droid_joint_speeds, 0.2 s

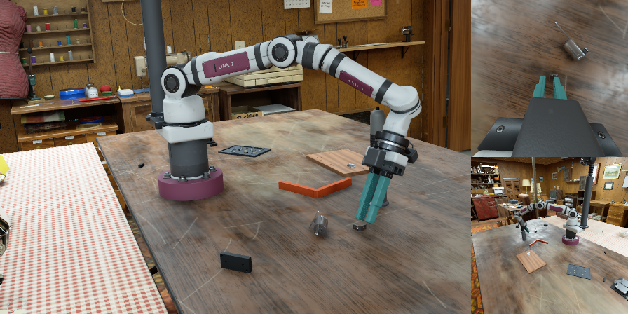R joints 49 72 48 -51 90 100, 257 -443 29, -44 -12 -89, -25 97 0, 16. Camera -315 -1402 450, 29 92 -25, 95 -32 -7

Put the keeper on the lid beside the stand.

[-0.03, 0.17, -0.19, -0.14, 0.14, -0.01, 0.80]
